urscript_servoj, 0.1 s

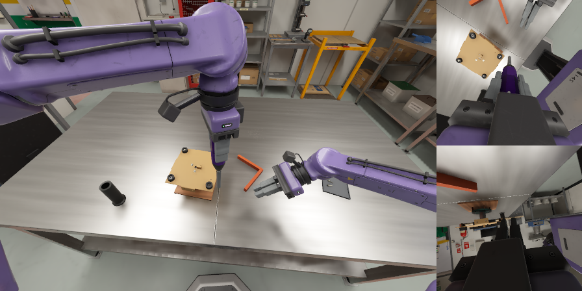R joints 138 74 28 126 -12 -55 109, 383 -146 114, -8 84 -54, -100 -9 0, 9. L joints 140 15 76 93 -6 -111 32, 384 -17 315, 0 0 -100, -97 -25 0, 34. Torso joints 624. Base. Head -3 45. Camera 132 -5 583, 71 -3 -71, -5 -100 0
servoj([2.4119, 1.2960, 0.4972, 2.1924, -0.2069, -0.9663, 1.9103]) # right
rq_move(230) # right
servoj([2.4485, 0.2675, 1.3343, 1.6147, -0.1086, -1.9297, 0.5547]) # left
rq_move(164) # left
set_torso([0.624])
set_base([0.000, 0.000, 0.0000])
set_head([-0.0462, 0.7865])

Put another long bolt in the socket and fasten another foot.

servoj([2.6593, 1.3404, 0.3443, 2.1203, -0.3986, -1.2398, 2.1973]) # right
rq_move(229) # right
servoj([2.4573, 0.4362, 1.2872, 1.6638, -0.1060, -2.0170, 0.4907]) # left
rq_move(191) # left
set_base([0.000, 0.000, 0.0005])
set_head([-0.0488, 0.7865])
